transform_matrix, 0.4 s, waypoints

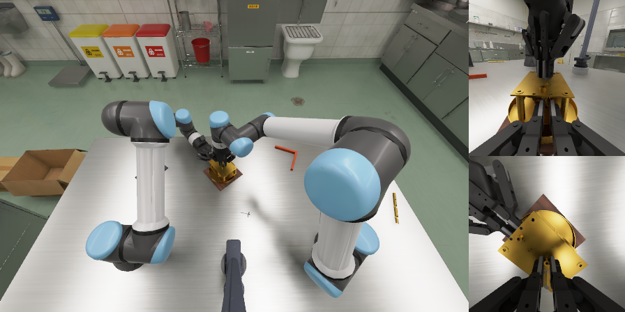R 427 47 111, -1 0 -100, -11 -99 0, 9. L 483 101 60, -77 -63 -9, -63 77 4, 8. Camera -86 -1 856, 60 -1 -80, -2 -100 0
right matrix: 0.994 -0.108 -0.010 0.427 -0.108 -0.994 -0.002 0.047 -0.010 0.003 -1.000 0.111; gripper: 0.009
left matrix: -0.044 -0.631 -0.774 0.483 -0.084 0.775 -0.627 0.101 0.996 0.037 -0.087 0.060; gripper: 0.008

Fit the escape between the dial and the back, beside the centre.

right matrix: 0.994 -0.108 -0.011 0.427 -0.108 -0.994 -0.003 0.047 -0.011 0.004 -1.000 0.109; gripper: 0.000
left matrix: -0.033 -0.631 -0.775 0.484 -0.033 0.776 -0.630 0.101 0.999 0.004 -0.046 0.068; gripper: 0.011
